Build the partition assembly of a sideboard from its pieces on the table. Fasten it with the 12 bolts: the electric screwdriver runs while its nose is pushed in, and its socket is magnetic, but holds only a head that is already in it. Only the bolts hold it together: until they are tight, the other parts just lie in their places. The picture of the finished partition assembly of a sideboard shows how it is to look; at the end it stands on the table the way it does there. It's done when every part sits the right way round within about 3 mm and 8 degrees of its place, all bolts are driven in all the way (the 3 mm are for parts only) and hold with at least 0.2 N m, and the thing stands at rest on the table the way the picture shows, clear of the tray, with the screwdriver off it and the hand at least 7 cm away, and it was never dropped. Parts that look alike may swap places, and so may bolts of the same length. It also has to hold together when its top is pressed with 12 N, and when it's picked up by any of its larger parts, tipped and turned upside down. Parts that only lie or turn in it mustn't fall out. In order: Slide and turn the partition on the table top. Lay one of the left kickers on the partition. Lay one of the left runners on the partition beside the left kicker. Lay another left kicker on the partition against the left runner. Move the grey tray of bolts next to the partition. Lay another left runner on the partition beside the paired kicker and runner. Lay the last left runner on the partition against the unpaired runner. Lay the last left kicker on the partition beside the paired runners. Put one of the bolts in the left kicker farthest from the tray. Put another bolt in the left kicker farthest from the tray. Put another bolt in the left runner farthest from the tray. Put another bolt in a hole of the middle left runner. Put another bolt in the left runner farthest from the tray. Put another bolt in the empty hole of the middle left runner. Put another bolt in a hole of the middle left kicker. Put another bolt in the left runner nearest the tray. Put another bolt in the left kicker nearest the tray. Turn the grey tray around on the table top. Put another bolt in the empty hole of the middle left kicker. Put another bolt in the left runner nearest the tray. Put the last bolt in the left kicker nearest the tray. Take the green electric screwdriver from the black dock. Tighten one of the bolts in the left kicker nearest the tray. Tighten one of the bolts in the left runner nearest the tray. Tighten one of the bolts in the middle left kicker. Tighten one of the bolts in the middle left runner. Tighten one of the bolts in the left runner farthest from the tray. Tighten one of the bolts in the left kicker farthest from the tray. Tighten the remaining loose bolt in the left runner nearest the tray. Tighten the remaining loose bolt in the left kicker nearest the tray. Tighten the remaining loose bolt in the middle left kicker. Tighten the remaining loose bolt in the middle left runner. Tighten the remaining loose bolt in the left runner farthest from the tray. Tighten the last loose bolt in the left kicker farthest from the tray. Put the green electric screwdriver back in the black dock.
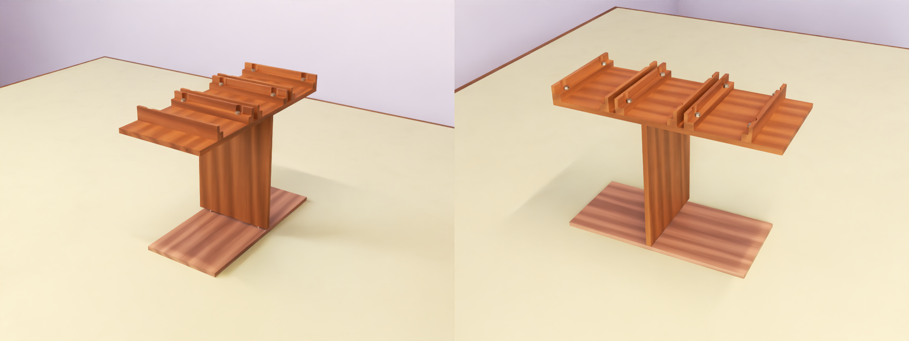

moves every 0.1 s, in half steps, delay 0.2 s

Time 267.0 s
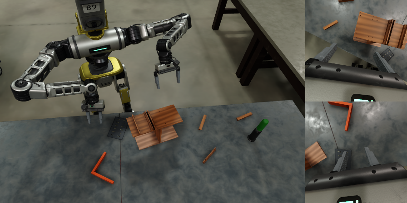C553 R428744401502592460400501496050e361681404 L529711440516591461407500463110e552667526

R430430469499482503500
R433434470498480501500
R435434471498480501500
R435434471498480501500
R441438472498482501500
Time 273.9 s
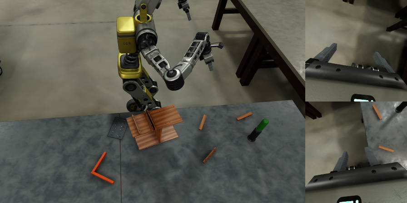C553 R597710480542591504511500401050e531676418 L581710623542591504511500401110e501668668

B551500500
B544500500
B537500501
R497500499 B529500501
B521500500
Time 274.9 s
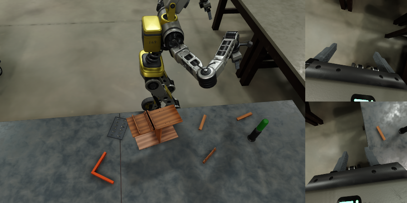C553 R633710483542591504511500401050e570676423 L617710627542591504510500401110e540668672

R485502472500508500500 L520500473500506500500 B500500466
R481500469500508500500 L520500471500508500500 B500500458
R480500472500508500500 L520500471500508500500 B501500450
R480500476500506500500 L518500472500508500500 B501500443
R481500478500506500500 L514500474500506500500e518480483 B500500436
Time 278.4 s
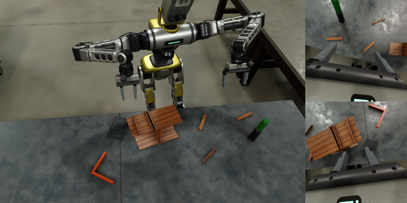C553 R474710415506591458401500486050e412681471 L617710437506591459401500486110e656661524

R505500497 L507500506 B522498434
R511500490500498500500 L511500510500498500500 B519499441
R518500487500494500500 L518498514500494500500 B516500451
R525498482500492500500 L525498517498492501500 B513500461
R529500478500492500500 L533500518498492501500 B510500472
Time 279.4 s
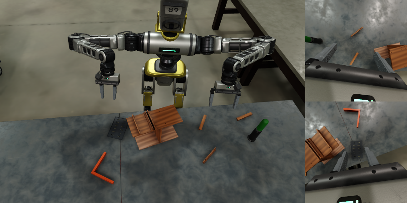C553 R452710415497591458400500508050e403678489 L596710405496591458400500508110e654665471

R503500496
L501500502
R502500499
L503500501
R502500499 L502500499
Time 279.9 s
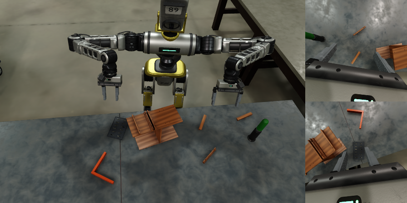C553 R454710414497590457400500506050e404677485 L598710406497591458400500506110e655668474

hold
R500500500 L500500500
R498500501
hold
hold
hold
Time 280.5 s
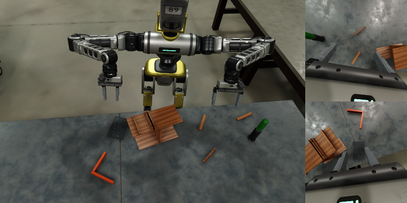C553 R454710413497590457400500506050e404677485 L599710406497591458400500506110e656668475

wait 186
L500502500500500500460
L496512502504502498460
L493528503505506497460
L487550506512510497474
L483572510517514494500
L477586513521518493500
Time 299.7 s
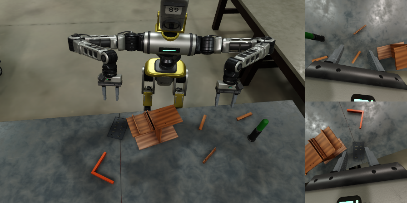C553 R454710413497590457400500506050e404677485 L598713406498592460400501508067e655668474

L475594516523522493500
L474598519523522493500
L475600516523522493500
L471598514524522495500e472534440
L469596514523520498500
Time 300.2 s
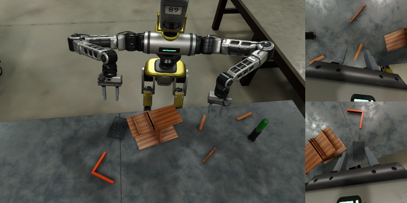C553 R454710414497590457400500506050e404677485 L592737410499598480403504525050e650669462

L473586513517516499500
L477572508513514499500
L486550507
L492530506503502501500
L496512502
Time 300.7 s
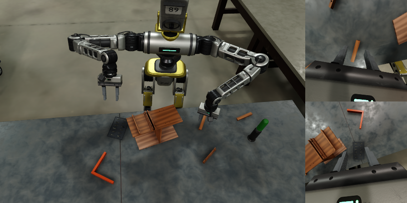C553 R454710413497590457400500506050e404677485 L584761414500600499409500542050e642677447

hold
L500500500
hold
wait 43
L500500500500502500484
L502512504
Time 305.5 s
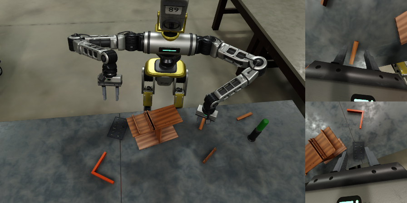C553 R454710413497590457400500506050e404677485 L583765414500600500410500543050e640679446

L503526507
L503548512
L505564515e498542496
L504562514
L505546506
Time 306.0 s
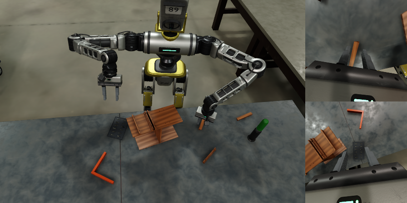C553 R454710414497590457400500506050e404677485 L584773416500600500410500544034e640682445

L504530503500500500500
L502518504
L500508500
L500502500
L500502500500500500466
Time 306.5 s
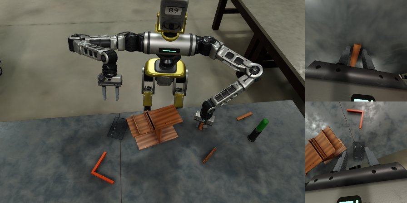C553 R454710413498590457400500505050e404678485 L585783418500600500410500544034e640689445

hold
hold
hold
hold
hold
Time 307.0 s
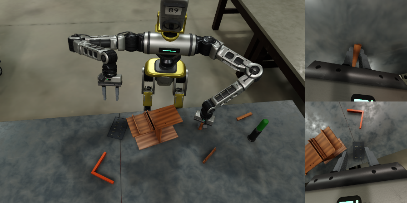C553 R454710414497590457400500506050e404678485 L585783418500600500410500544017e639689445

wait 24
R502500499500500500466 L502500499
R512498501501500497500 L502490499
R527496505503498492500 L500476500
R551490509508496483500 L494456501499510503500
R572488513511494475500 L488442503500522504500
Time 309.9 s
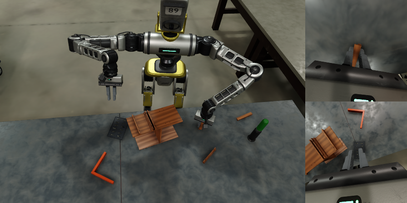C553 R456710414499591458400501505016e404677484 L585781418500600500410500544017e640688445

R591486515511494471500 L481436507499538512500
R601486517513494467500e515480462 L472432511497552517500
R604482520515492466500 L464432517495566518500
R603482522515492466500 L457434520491574519500
R604482524515492466500 L458438519490576520500
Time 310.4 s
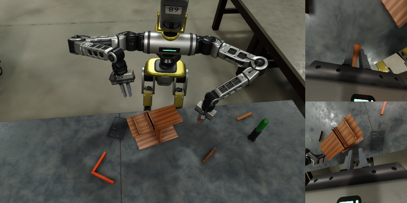C553 R479706417524592468403526501016e407674476 L580764420490599500430493571017e644682450

R605476526515492466500e523490460 L461436516486574522500
R604472524515492466500 L461438516482574524500
R602474521516492468500 L460438519480574523500
R595484515517492470500 L460438519477574522500
R589498511515492471500 L461436520473572523500
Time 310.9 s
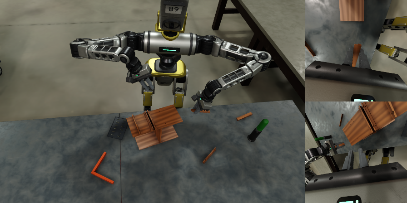C553 R507700424553583484416554501016e414671465 L569747425470595500495498600017e648678455

R574512507511494477500e526512466 L461434520471570522500e508490516
R559520503508496483500 L458434519468570522500
R538520500 L459434517464568523500
R520518500501500497500 L461436516463566524500
R510512502 L458438515458564524500
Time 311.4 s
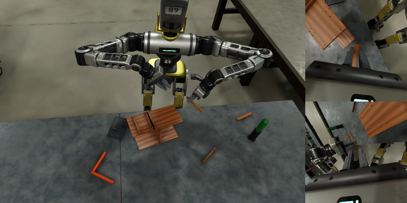C553 R528701426570571496429570503016e422673454 L557729430452587502555529578017e650676459

L454440515456562525500
L450448517457558522500e491492486
L447458514461552520500
L447476509468540517500
L448492507476526511500
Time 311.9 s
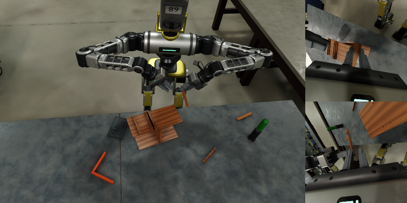C553 R530703426570571496429570503016e423674452 L545713435434576503574564519017e650676458

L460498503486514507500
L474502501
L488502499
hold
hold
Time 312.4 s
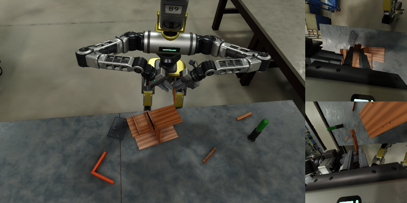C553 R530703426570571496429570503016e423673452 L534711436430571504571571496017e644675450

L500500500
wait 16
R502502499
R504504498
R508508498
R513514500
R519518502
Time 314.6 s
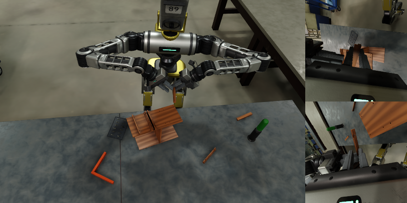C553 R530704426570571496429570503016e423673451 L534711436429571503571571496017e644675450

R519520502
R516518501
R513514500
hold
R502502499
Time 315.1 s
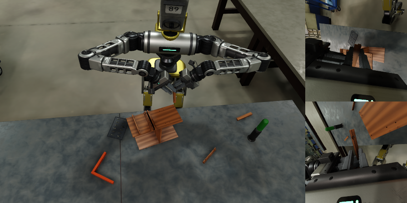C553 R535709426570571496429570503016e426674448 L534711436429571503571571496017e644675450

R500500500500500500484
hold
hold
hold
R500500500
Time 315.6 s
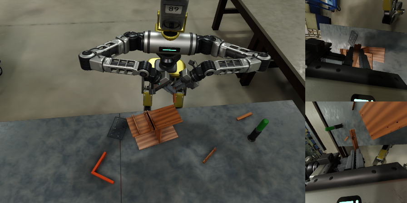C553 R535709426570571496429570504003e427675448 L534711436429571503571571496017e644675450

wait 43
L500500500500502500523
hold
L500500500500500500500
hold
hold
L504498498
L508494498
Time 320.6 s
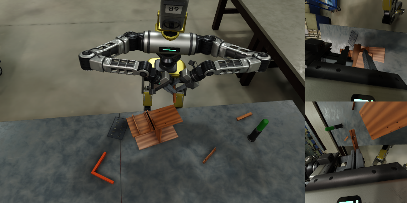C553 R535709426570571496429570503003e427675448 L534711436429571503571571496040e644675450

L518484500502498499500
L531472501504496498500
R499500498 L548472500510488498500
R498502496499498503500 L564480499522476494500
R494508487497494512500 L572500499537462489500
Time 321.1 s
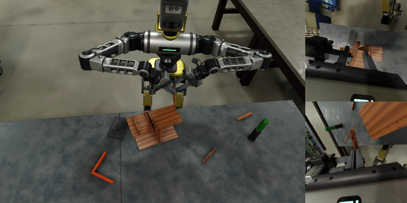C553 R535709426570571496429570503003e427675448 L540707436430571503571570500040e646675454

R489518476494490525500 L574522498550446488510
R477528460490484540500 L572536499555436485500
R467536447489476556500 L571540505557432485500
R462540438488470565500 L571538506554430484500
R460544439491468566500 L575536505552430484500
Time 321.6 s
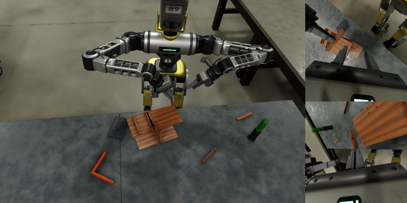C553 R531714419552585498415552492003e432672444 L559711436437577502564551558050e655678469

R466546450494472558500 L575536505552428484500
R475548465494478545500 L573536506550426483500
R487542482497486528500 L574536507548424484500
R494530492500494513500 L575536505545422483500e508522549
R498518496e510502498 L575536505543422484500
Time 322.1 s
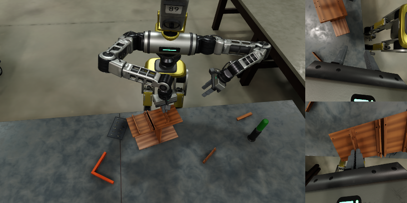C553 R523726407504600500406504467003e453666435 L580721437447585502510504599050e660683484

L573536506542422485500e502520543
L573536506539420484500
L573538506539418484500
L575538505534418484500e498510538
Re502496499 L576540507533418485500
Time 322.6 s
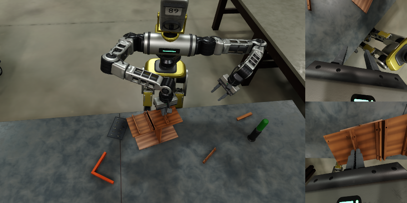C553 R523729406500600500406500466003e456667434 L600731439459591502438471573050e661688497

L575538505531416486500e497508532
L572536504528414485500
L571538505526414485500
R500498500 L572536504524414485500e496502520
Re501492497 L574538503522414485500
